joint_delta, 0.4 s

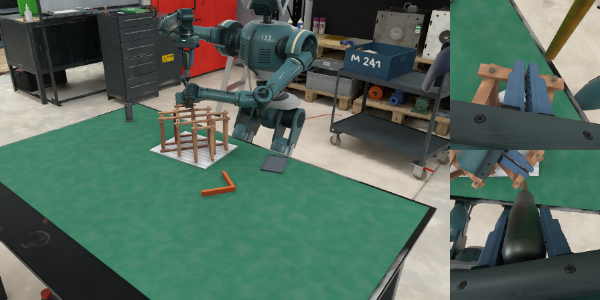R joints 105 51 -79 116 109 -106 49, 373 -199 370, 0 0 -100, 33 -94 0, 34. L joints 57 -4 -63 62 102 -75 107, 398 -198 186, -47 -71 -52, -83 56 0, 4. Torso joints 418. Base. Camera 1646 1100 821, -69 -58 -44, -64 76 1

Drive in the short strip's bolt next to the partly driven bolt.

R486467494531495527558466 L499498496495496499499503 B500500500
